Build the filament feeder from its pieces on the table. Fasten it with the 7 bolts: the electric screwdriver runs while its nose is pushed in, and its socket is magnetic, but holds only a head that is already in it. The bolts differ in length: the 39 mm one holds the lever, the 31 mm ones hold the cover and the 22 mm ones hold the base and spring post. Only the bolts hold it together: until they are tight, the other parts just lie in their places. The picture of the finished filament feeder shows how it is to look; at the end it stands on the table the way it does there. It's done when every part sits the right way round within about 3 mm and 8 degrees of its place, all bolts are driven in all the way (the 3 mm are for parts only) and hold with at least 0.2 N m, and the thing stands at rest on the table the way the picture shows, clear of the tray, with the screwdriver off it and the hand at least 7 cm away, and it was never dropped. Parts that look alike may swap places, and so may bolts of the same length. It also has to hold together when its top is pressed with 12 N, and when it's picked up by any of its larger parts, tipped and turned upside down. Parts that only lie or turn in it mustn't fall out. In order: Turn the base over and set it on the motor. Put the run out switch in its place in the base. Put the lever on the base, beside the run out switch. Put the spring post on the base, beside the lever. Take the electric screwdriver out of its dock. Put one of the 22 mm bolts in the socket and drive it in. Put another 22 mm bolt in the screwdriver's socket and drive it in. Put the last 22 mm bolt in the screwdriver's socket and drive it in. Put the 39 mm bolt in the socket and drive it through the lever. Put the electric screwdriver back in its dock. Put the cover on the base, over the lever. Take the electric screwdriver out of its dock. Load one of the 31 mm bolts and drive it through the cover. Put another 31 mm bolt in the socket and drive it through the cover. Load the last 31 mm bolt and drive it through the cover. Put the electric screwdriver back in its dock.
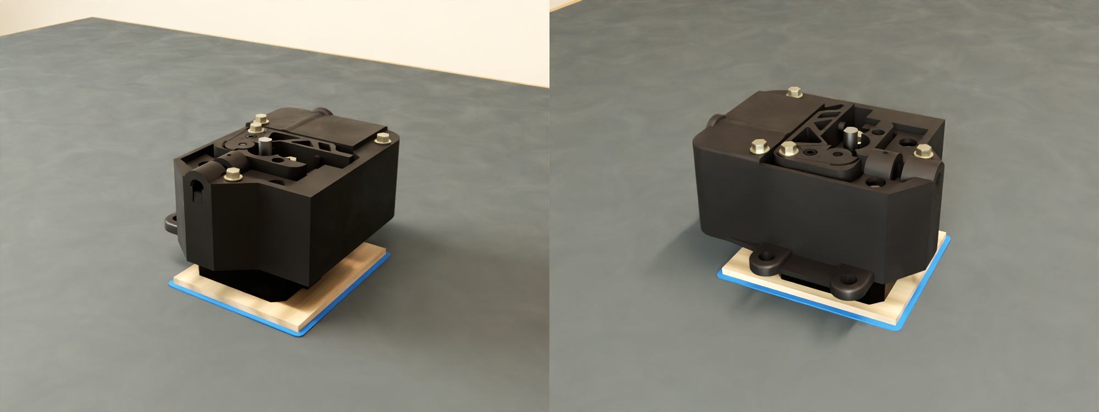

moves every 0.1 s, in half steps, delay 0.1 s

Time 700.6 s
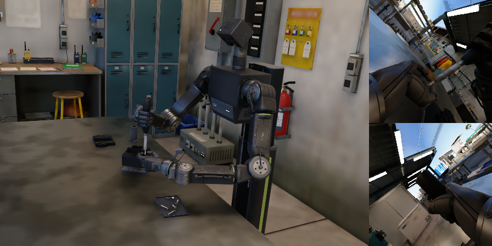C516 R480596585579493440439483422000t531554586i517529561m505528561r493523558l482523558e491628693 L469636595454486587588498547006t514473591i515447591m506463556r491465548l481465544e583640580

Li500499501r500500502l501502503
Rl499512480 Lm499501504r500500502l501501502
R500496509 Ll501501502
R493494523m499511485 Lr500500502
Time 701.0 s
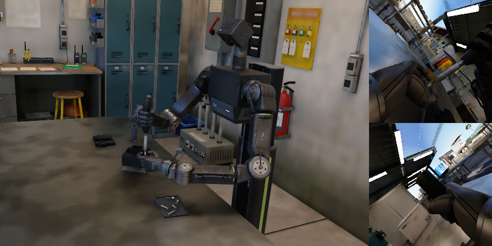C516 R480596586579493440439483422000t531554586i516529561m505528561r493523558l482523558e491629693 L469636595454486587588498547009t515476590i515445592m505463562r492466553l482468548e583640580

R484494548499502502500e489502537 Lr500500502l500500501
R473498574499506502500
R467506595499508502500
R466512612499510502500 Lr500500501l500499501
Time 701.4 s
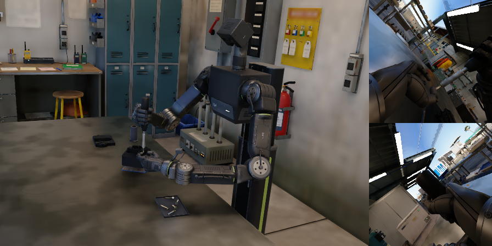C516 R477595593578493438438483424000t531554586i516529561m504528561r493523558l482523558e490629699 L469636595454486587588498547009t515476590i515445592m505463562r492466555l482468549e583640580

R467516619501510503500
R468518620502510501500m500511485
R469518618500510500500
R469516618499510502500r499513484 L502500501
